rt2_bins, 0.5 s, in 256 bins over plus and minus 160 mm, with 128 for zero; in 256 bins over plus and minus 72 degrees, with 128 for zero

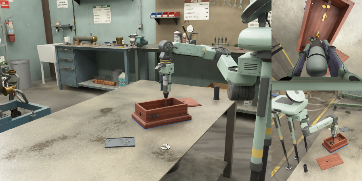R 654 -22 951, 0 0 -100, 97 -23 -1, 35. Base. Camera -55 1309 1359, 55 -79 -27, -82 -57 -3

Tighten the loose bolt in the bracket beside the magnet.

0 127 128 122 128 128 128 254 128 128 128
